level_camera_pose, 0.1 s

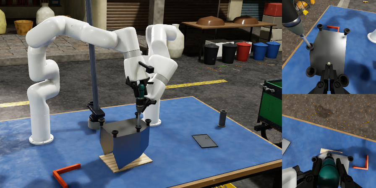R 21 504 1440, 26 92 -28, -74 1 -67, 34. L 39 629 1562, -50 71 -50, -71 -1 71, 2. Camera 882, 2 34 94, 100 -5 0
R505626610526592472426501433034 L510657640450571450429499571002

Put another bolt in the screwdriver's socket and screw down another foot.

R505626610526592472426501433000 L505666636450570449429500570000
